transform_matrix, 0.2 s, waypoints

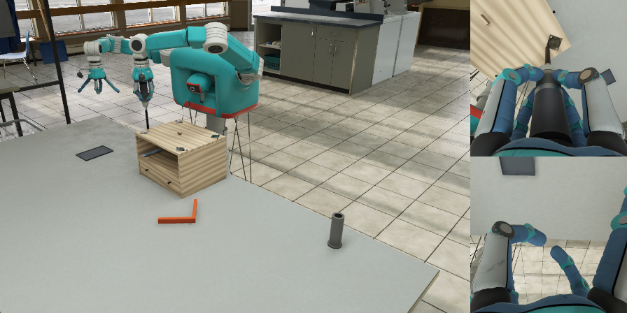R 420 -383 1020, 0 0 -100, -71 -71 1, 12, tips 0 -13 111, 96 0 108, 0 13 111, -90 0 114. L 491 75 1105, 0 -2 -100, 99 10 0, 22, tips 0 16 122, 17 0 122, 0 -20 122, -19 0 122. Base. Camera 1450 1383 1588, -68 -59 -43, -65 76 0
right matrix: 0.708 -0.706 -0.004 0.420 -0.706 -0.708 -0.005 -0.383 0.000 0.006 -1.000 1.020; gripper: 0.012; thumb: 0.000 -0.013 0.111; index: 0.096 0.000 0.108; middle: 0.000 0.013 0.111; ring: -0.090 0.000 0.114
left matrix: -0.105 0.995 -0.001 0.491 0.994 0.105 -0.017 0.075 -0.017 -0.003 -1.000 1.105; gripper: 0.022; thumb: 0.000 0.016 0.122; index: 0.017 0.000 0.122; middle: 0.000 -0.020 0.122; ring: -0.019 0.000 0.122
base: 0.000 0.000 0.000

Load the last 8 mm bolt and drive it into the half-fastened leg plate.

right matrix: 0.708 -0.706 -0.004 0.420 -0.706 -0.708 -0.005 -0.383 0.001 0.006 -1.000 1.021; middle: 0.000 0.012 0.111; ring: -0.094 0.000 0.110
left matrix: -0.104 0.995 0.000 0.491 0.994 0.104 -0.018 0.075 -0.018 -0.002 -1.000 1.103; gripper: 0.007; thumb: -0.001 -0.007 0.106; index: -0.019 0.000 0.095; middle: -0.003 0.015 0.097; ring: 0.018 0.000 0.092
base: -0.001 0.000 -0.001
